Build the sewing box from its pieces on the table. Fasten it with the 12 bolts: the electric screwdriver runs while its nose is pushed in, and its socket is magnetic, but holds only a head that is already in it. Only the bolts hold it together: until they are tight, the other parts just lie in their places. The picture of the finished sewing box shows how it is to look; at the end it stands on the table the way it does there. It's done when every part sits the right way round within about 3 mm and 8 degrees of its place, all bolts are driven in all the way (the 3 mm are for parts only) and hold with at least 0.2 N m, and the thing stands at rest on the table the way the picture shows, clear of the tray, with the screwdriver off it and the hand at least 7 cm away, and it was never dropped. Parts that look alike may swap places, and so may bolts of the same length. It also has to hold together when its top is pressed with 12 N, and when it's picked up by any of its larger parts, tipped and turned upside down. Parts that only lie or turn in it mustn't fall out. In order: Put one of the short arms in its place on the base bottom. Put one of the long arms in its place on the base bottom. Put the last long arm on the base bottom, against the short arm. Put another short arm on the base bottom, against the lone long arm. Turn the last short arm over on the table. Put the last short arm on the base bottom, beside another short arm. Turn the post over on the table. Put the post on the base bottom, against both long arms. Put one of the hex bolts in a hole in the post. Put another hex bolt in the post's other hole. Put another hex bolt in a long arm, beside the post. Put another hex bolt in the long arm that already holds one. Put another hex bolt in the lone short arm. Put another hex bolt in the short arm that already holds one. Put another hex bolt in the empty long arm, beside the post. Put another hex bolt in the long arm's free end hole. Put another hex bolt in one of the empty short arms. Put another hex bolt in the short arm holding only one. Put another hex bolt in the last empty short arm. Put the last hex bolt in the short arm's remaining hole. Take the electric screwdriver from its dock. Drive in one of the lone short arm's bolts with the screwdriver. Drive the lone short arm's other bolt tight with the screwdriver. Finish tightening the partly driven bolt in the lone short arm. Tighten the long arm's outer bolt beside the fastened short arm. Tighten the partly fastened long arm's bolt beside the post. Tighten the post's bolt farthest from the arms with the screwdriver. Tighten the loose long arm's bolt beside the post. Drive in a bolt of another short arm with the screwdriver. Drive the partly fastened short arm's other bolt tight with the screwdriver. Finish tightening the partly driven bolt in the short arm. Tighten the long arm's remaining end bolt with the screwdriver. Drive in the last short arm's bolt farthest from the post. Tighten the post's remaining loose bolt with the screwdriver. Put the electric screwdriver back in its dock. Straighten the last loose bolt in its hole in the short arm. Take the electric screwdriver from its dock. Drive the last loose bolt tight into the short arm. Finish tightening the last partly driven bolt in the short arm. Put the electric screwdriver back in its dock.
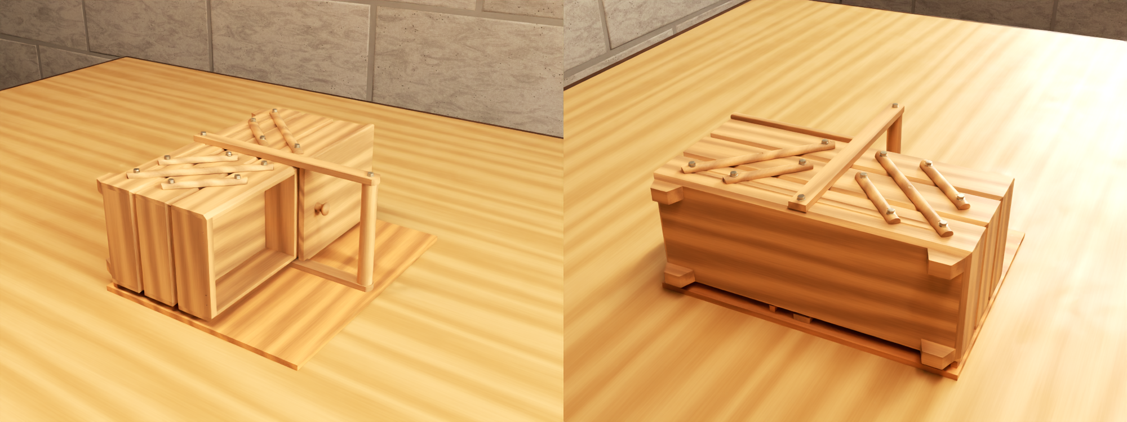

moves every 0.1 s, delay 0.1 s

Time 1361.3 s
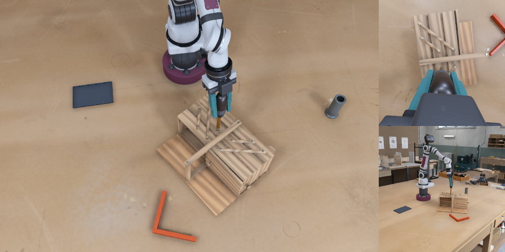C560 R524715384510598482412500453033

hold
hold
hold
hold
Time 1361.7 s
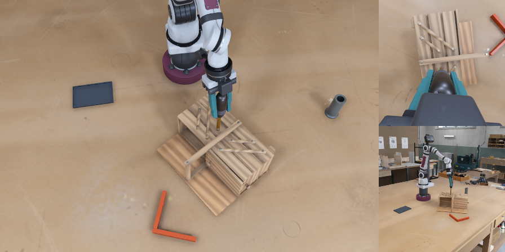C560 R524715384510598482412500453033

hold
hold
hold
hold
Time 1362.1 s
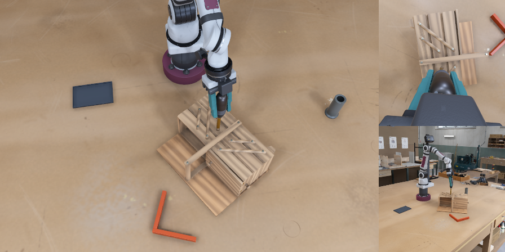C560 R524715384510598482412500453033

hold
hold
hold
hold
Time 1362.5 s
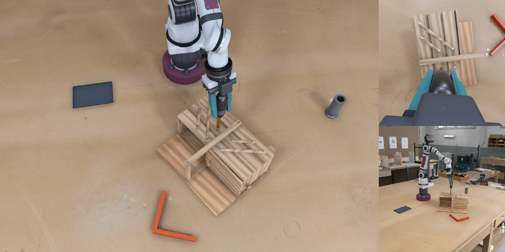C560 R524715384510598482412500453033

hold
hold
hold
hold
